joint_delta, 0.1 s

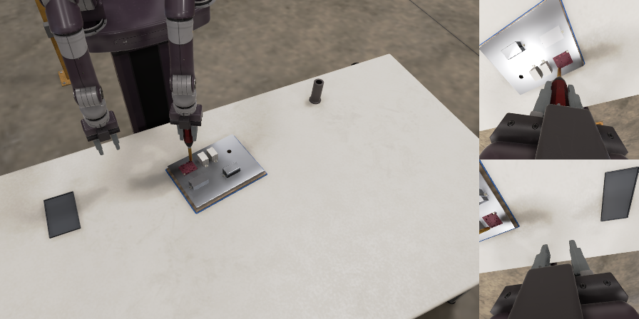R joints 11 34 34 101 2 11 -13, 392 -252 182, 0 1 -100, 0 -100 -1, 40. L joints -27 59 4 98 3 18 -3, 432 -5 162, 1 -2 -100, -47 -88 1, 30. Torso joints 844. Base. Camera 1300 -242 1193, -55 27 -79, 42 91 2

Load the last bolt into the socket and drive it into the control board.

L501501499497500504498490 B500500500
